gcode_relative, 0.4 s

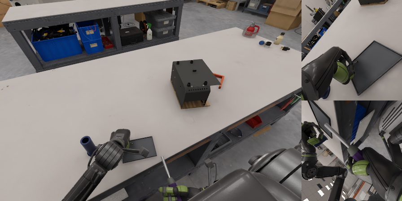R 163 -104 57, 26 88 40, 33 31 -89, 0, tips 35 64 103, 20 39 66, 5 37 67, -9 32 64, -23 35 64. L 406 -73 11, 9 -5 -99, -89 45 -11, 0, tips 18 -41 105, 19 -54 107, 7 -45 63, -10 -43 56, -22 -42 51. Base. Head -26 46. Camera 93 -38 607, 62 -31 -72, -44 -90 0

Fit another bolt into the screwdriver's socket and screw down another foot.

T1 M100 (middle) 0.3 1.0 0.0
T2 G91 G1 X-0.1 Y-0.3 Z2.6
T2 M100 (ring) 0.0 -0.1 0.9
